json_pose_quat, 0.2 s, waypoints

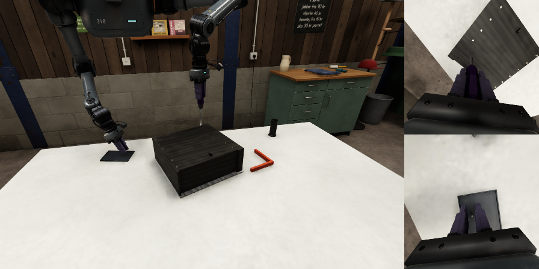R 232 -82 33, 11 32 -94, 95 -33 0, 20. L 347 316 319, 1 0 -100, 70 -71 0, 27. Base. Camera 1208 74 581, -85 24 -46, 28 96 -2
{"right": {"position": [0.232, -0.082, 0.033], "rotation": [0.100, -0.802, -0.572, -0.141], "gripper": 0.020}, "left": {"position": [0.347, 0.316, 0.319], "rotation": [0.001, 0.925, 0.379, 0.002], "gripper": 0.027}, "base": [0.000, 0.000, 0.000]}

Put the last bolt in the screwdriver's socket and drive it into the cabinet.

{"right": {"position": [0.231, -0.082, 0.033], "rotation": [0.100, -0.802, -0.571, -0.140]}, "left": {"position": [0.338, 0.352, 0.297], "rotation": [0.000, 0.925, 0.380, 0.003], "gripper": 0.000}}
